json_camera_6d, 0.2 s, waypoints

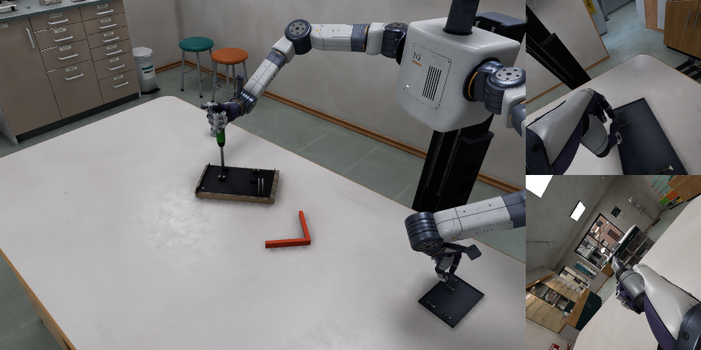R -126 -161 1243, 21 53 -82, -98 9 -19, 0, tips 54 100 78, 23 34 62, 5 29 64, -11 31 69, -28 42 75. L 477 260 1033, 17 89 43, -71 41 -57, 1, tips 17 -35 106, 19 -59 108, 6 -43 74, -10 -40 66, -21 -39 60. Base. Camera 856, 0 -81 -59
{"right": {"position": [-0.126, -0.161, 1.243], "rotation": [0.027, -0.840, -0.542, -0.977, 0.092, -0.191], "gripper": 0.000, "thumb": [0.054, 0.100, 0.078], "index": [0.023, 0.034, 0.062], "middle": [0.005, 0.029, 0.064], "ring": [-0.011, 0.031, 0.069], "little": [-0.028, 0.042, 0.075]}, "left": {"position": [0.477, 0.260, 1.033], "rotation": [0.683, 0.212, -0.699, -0.711, 0.414, -0.569], "gripper": 0.001, "thumb": [0.017, -0.035, 0.106], "index": [0.019, -0.059, 0.108], "middle": [0.006, -0.043, 0.074], "ring": [-0.010, -0.040, 0.066], "little": [-0.021, -0.039, 0.060]}, "base": [0.000, 0.000, 0.000]}

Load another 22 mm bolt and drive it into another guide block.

{"right": {"position": [-0.127, -0.156, 1.247], "rotation": [0.023, -0.842, -0.540, -0.976, 0.098, -0.196], "gripper": 0.000, "thumb": [0.054, 0.100, 0.078], "index": [0.022, 0.035, 0.061], "middle": [0.005, 0.032, 0.059], "ring": [-0.011, 0.033, 0.066], "little": [-0.029, 0.043, 0.075]}, "left": {"position": [0.477, 0.259, 1.032], "rotation": [0.683, 0.212, -0.699, -0.711, 0.414, -0.568], "gripper": 0.000, "thumb": [0.018, -0.036, 0.105], "index": [0.019, -0.059, 0.108], "middle": [0.006, -0.044, 0.074], "ring": [-0.010, -0.040, 0.067], "little": [-0.021, -0.039, 0.059]}, "base": [0.000, 0.000, 0.001]}
